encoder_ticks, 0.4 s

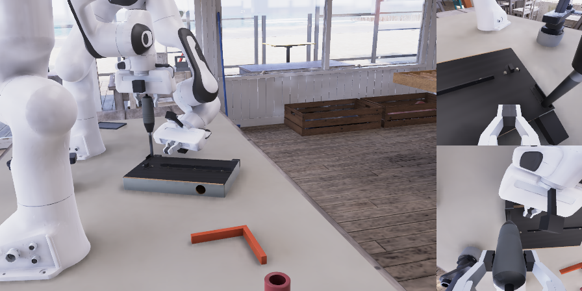R joints 32 5 31 132 -4 43 7, 299 108 224, 2 3 -100, 85 -53 0, 37. L joints 1 31 20 134 51 67 21, 354 80 67, -68 -61 -40, -67 74 0, 0. Camera 260 -1189 486, 19 93 -31, 98 -21 -4
2412,2099,2401,3546,2007,2534,2132,37,2060,2402,2279,3572,2626,2809,2287,0

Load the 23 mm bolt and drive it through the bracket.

2411,2096,2401,3545,2013,2539,2126,0,2061,2402,2279,3572,2625,2809,2287,2
